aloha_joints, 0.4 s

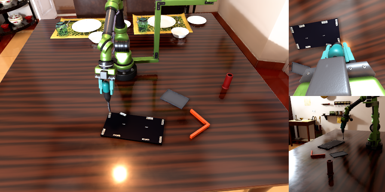R joints 8 0 -3 120 -13 47 -11, 374 -79 186, 32 -8 -94, -21 -98 1, 40. Camera 1111 41 865, -71 6 -70, 9 100 0
[0.147, 0.004, -0.057, 2.101, -0.223, 0.812, -0.193, 0.42]

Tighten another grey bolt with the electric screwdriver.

[0.154, 0.147, -0.061, 1.933, -0.214, 0.841, -0.220, 0.32]
